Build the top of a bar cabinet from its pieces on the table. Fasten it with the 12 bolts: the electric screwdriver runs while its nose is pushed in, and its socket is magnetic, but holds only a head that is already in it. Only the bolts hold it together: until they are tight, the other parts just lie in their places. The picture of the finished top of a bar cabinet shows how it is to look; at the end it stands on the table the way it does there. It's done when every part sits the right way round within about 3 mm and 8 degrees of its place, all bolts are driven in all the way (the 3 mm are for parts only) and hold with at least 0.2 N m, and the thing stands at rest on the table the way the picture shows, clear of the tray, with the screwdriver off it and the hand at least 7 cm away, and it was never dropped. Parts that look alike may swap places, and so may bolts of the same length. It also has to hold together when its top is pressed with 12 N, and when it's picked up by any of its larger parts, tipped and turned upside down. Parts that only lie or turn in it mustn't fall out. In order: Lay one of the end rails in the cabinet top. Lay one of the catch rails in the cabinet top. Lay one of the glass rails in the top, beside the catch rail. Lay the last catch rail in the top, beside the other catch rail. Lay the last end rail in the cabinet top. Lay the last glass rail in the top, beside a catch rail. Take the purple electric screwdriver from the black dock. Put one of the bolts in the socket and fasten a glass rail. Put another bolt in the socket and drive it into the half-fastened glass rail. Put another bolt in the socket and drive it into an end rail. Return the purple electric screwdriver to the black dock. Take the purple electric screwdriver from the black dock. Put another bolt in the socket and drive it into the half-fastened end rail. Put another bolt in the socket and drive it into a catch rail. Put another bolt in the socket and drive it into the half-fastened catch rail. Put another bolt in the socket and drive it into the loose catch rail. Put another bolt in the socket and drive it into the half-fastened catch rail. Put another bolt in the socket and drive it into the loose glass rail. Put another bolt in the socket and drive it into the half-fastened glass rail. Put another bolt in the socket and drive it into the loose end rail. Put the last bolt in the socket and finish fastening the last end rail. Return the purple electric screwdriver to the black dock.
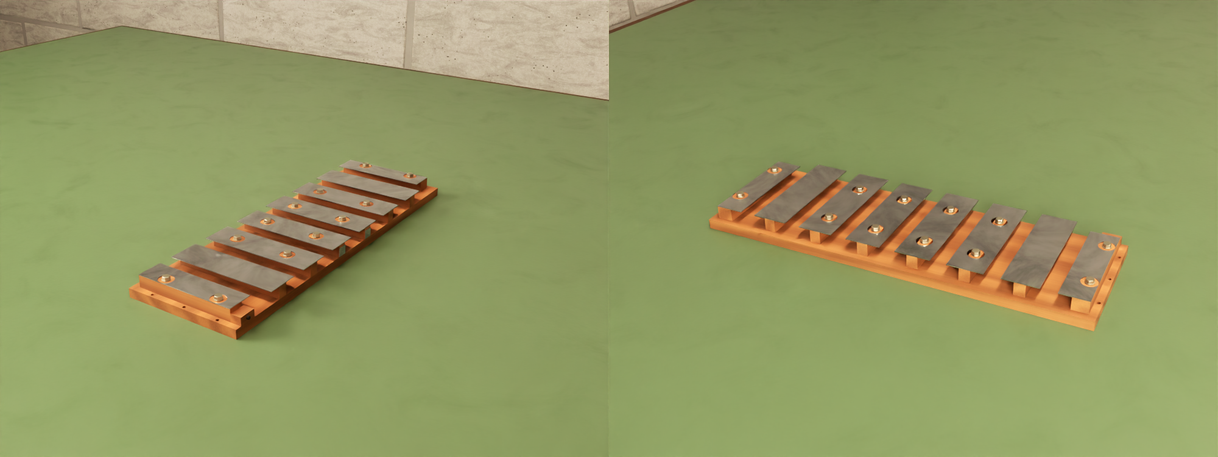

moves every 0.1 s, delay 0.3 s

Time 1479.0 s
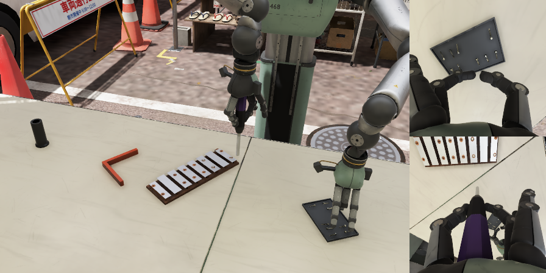C533 R525642484499600499574501567022t500478644i523586642m500518645r477578645e482548541 L595690451494600501518500598006t500512629i523398629m500489631r477399631e645597503

L500498502
hold
hold
hold
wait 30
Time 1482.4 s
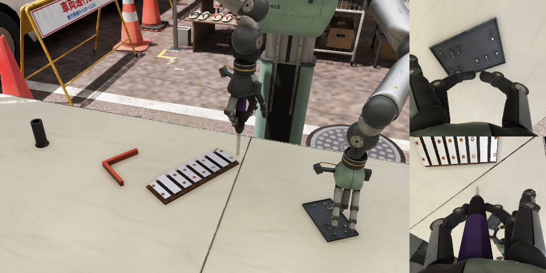C533 R525642484499600499574501567022t500478644i523587642m500518645r477578645e482547541 L594690451494600501517500599006t500512629i523398629m500489631r477399631e644598503

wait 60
L500502502500498500500
L500505503500495500500
L500510502500492500500
L501515501500490500500
L501517502500490500500
L500515501499491500500
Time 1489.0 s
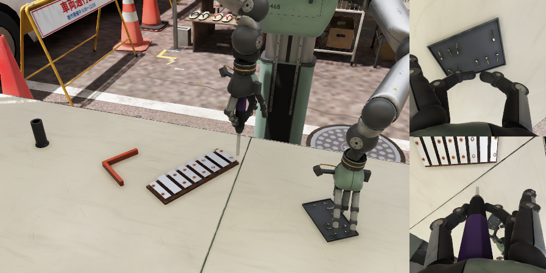C533 R525642484499600499574501567022t500478644i523587642m500518645r477578645e482547541 L594692451494600501512500599006t500512629i523398629m500489631r477399631e644599503

L500510502499494500500
L499505502
L499503502
L500503502
